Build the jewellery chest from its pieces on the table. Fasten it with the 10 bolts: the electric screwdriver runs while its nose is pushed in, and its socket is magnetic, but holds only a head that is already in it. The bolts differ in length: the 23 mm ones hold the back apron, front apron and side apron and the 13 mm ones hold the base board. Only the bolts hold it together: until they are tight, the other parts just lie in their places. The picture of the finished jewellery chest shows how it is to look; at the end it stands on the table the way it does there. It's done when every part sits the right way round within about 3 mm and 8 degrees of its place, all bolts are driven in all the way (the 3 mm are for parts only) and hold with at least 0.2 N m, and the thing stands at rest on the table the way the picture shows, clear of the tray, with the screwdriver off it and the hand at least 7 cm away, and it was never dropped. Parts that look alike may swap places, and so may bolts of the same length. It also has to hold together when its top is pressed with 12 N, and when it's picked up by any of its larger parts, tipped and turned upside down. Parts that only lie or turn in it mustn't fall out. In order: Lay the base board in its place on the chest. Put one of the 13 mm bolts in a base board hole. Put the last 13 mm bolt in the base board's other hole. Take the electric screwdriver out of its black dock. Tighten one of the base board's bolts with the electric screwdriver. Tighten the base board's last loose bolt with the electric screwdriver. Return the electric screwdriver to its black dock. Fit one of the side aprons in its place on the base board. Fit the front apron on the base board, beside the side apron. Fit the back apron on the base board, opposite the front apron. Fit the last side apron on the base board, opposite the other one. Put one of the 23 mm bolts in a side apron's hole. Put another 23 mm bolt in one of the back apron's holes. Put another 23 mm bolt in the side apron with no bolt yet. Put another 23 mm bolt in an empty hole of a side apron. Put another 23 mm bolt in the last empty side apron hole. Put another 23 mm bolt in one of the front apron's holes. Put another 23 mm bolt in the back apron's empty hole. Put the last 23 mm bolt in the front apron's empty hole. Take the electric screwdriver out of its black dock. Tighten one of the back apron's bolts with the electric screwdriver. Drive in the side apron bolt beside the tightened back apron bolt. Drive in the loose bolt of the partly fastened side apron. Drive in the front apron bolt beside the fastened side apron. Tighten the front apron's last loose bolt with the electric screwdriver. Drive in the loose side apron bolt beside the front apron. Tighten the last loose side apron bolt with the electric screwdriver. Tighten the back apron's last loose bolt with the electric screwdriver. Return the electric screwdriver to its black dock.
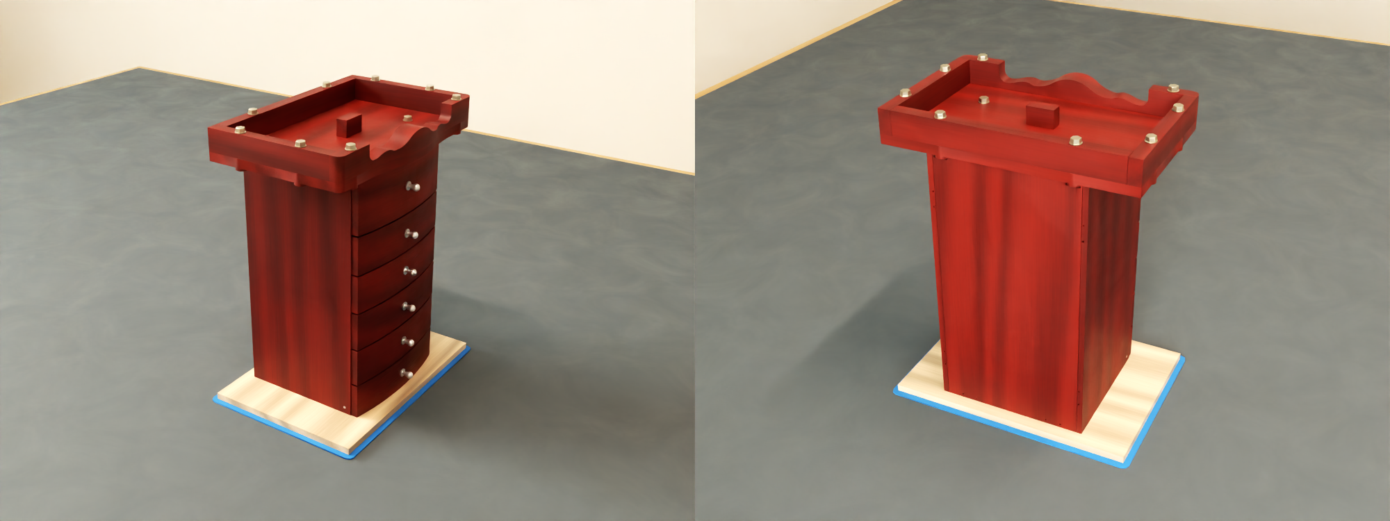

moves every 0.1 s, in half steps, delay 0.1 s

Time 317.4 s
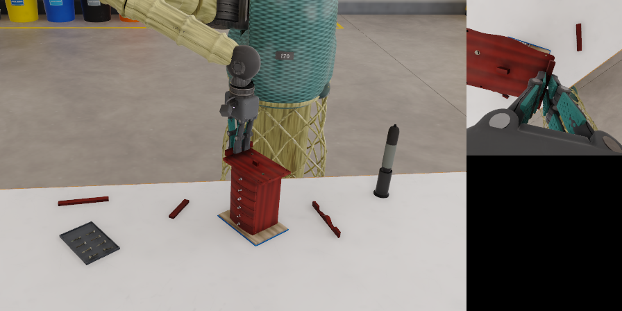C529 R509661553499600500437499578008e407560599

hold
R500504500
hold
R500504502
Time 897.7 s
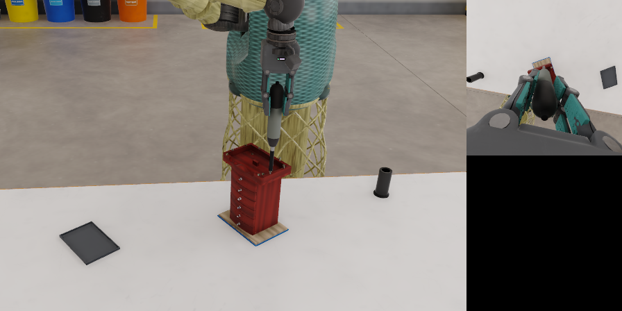C529 R528616520500600499400500495030e430548588

R500500502
hold
hold
hold
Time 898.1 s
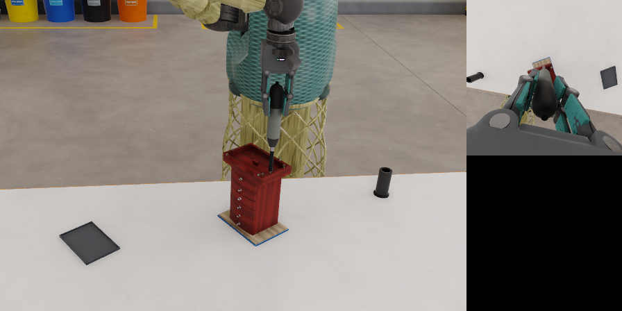C529 R528616520500600499400500495030e430548588

hold
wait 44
R500496500
R500494502
hold
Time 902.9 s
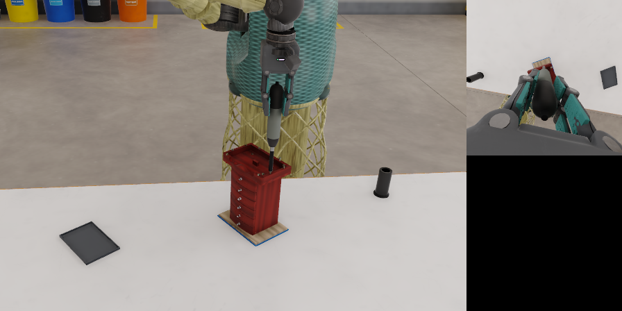C529 R528616520500600499400500495030e430548588

hold
R502498502
hold
hold
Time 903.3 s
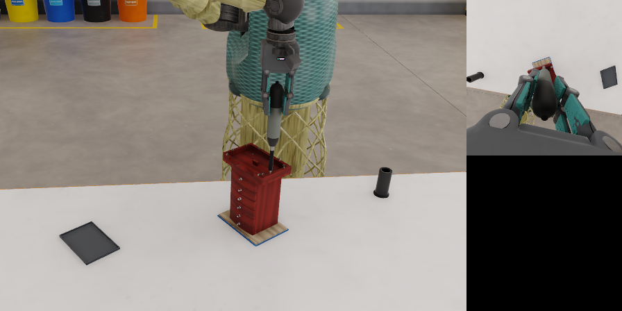C529 R528616520500600499400500495030e430548588

R500498500
R500500500
hold
hold
hold
